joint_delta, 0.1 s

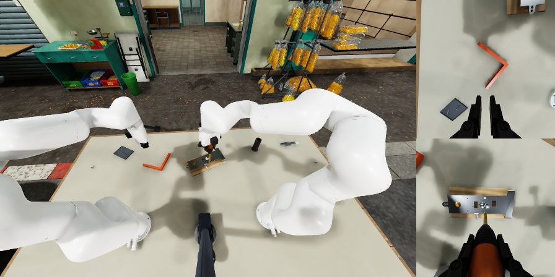R joints 52 -9 -9 131 -5 56 23, 378 -50 204, 5 -1 -100, 39 -92 3, 36. L joints 39 -21 -34 139 -14 59 -59, 430 311 198, 0 0 -100, -96 -28 0, 13. Camera -82 -6 805, 65 -5 -76, -8 -100 0

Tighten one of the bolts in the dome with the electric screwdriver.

R499503500507500487500484
